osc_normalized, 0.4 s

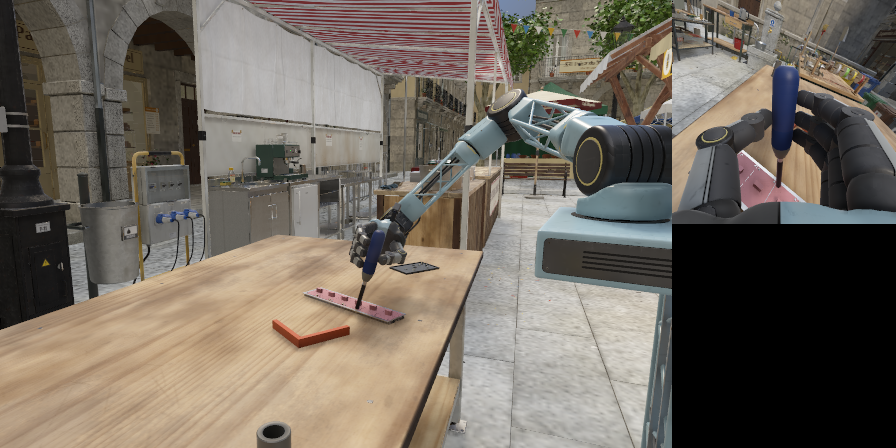R 561 44 921, -22 97 -13, 92 25 30, 25, tips 0 -26 175, 30 23 178, 0 22 177, -30 22 178. Base. Camera 82 1012 1177, 51 -84 -16, -86 -52 0

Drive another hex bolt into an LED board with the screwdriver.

[-0.059, 0.030, 0.030, -0.027, -0.091, -0.005, 0.87, 0.000, 0.000, 0.000, 0.000, 0.003, 0.006, 0.000, 0.000, 0.000, 0.000, 0.000, 0.000, 0.000, 0.000, 0.000]
